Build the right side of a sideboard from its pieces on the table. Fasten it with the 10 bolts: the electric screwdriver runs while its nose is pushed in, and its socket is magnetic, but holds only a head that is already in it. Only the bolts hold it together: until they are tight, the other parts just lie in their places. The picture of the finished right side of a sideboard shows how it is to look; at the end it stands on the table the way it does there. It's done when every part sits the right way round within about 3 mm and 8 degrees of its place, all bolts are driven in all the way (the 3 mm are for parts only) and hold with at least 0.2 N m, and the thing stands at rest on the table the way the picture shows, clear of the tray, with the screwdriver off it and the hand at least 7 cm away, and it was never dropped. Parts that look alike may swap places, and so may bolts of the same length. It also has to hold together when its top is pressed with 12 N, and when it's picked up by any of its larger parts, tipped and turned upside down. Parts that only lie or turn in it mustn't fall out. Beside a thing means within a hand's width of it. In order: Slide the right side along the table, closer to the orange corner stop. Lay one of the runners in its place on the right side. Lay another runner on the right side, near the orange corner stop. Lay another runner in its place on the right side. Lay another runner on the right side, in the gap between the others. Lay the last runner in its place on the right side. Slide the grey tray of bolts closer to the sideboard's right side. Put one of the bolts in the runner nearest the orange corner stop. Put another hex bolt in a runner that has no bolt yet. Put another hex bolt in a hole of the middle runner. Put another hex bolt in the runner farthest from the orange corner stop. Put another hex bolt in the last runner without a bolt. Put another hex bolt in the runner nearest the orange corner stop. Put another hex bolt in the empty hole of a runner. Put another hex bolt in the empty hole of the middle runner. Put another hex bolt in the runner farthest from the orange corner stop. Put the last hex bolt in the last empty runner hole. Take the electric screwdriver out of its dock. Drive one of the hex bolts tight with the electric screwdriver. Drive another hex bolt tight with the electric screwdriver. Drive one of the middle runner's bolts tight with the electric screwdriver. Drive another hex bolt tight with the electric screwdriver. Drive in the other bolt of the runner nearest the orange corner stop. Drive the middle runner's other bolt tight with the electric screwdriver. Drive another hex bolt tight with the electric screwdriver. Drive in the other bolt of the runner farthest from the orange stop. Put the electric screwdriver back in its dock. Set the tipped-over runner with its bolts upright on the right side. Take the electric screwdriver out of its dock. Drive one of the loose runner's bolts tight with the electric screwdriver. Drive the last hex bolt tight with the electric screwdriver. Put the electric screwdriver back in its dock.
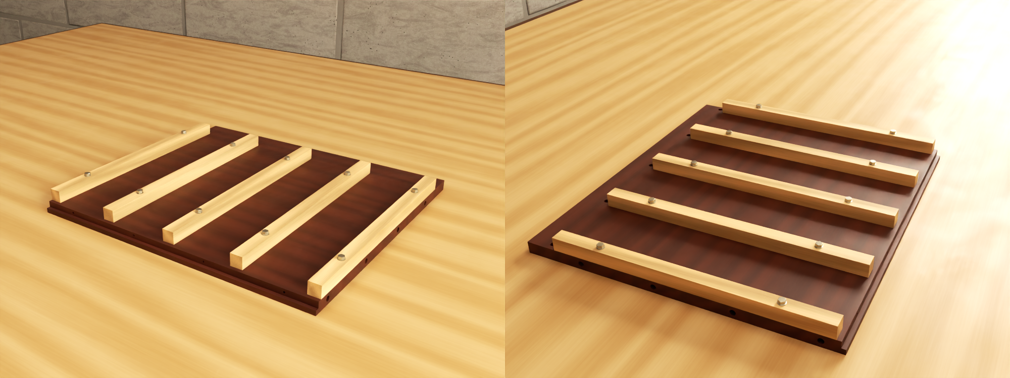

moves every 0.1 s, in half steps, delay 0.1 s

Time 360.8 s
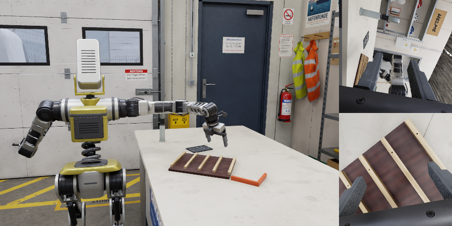C511 R567609609525590536576505435091e519567652 L362588692598500522500400500040e300624618

R494462555510470500500e496482512
R494468552508472499493e493462515 Le502502501
R493474556510470498500e491450518
R492474561510466498494e487450516 Le497504503
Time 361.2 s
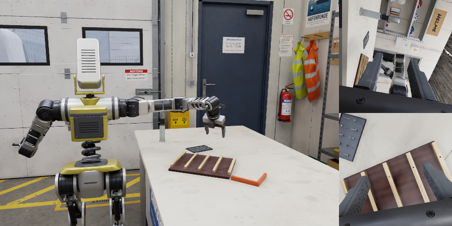C511 R566602621516587547589508455084e517563655 L362588692598500522500400500040e301623618

R492480561510466498500e486454514
R491486562511466499493e488466511
R492494563510466498500e488464511
R492508561510466498494e488462508
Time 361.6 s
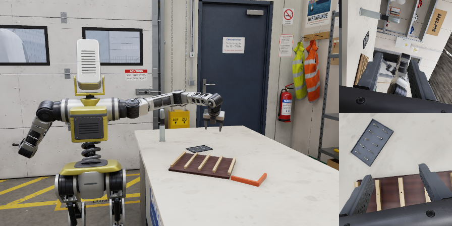C511 R564597634505583555597509477071e515554658 L362588692598500522500400500040e300624618

R491516562508466499500e490466502
R491522562508466499493e491466498
R489530561510466498500e495470493
R489536558510466498494e499480489
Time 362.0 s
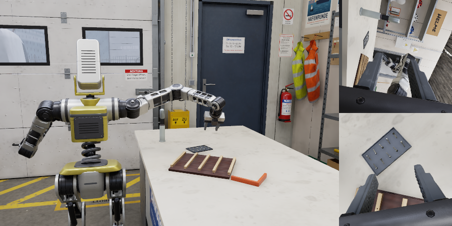C511 R562601649489579561599508508058e512546659 L362588692598500522500400500040e300624618

R491542559510466498500
R492546561510466498493
R492552558510466498500
R491556555508466499494
